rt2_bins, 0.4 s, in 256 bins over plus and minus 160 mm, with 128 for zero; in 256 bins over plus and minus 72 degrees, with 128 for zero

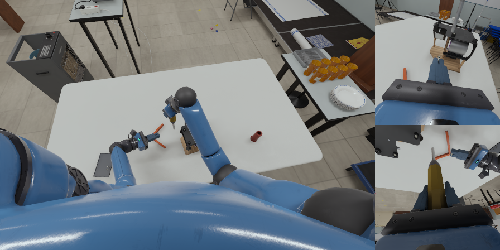R 477 126 362, 28 38 -88, -78 62 2, 36. L 436 215 155, 54 -79 -28, -83 -56 -1, 2. Base. Camera 95 5 977, 46 4 -89, 9 -100 0

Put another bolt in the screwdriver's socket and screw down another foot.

0 112 184 125 127 127 138 183 128 128 128 128 128 128 255 128 128 128
